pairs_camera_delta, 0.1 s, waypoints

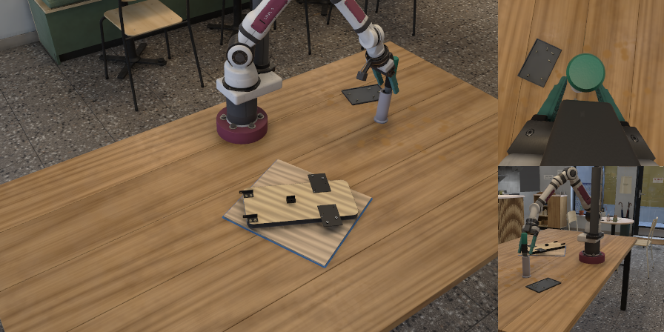R 451 -260 1688, 41 46 79, 59 52 -61, 55. Camera 1045, 0 -76 -65

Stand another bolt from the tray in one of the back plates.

position x=-21 y=+8 z=-15 rotation rx=-0.3 ry=+0.6 rz=+0.6
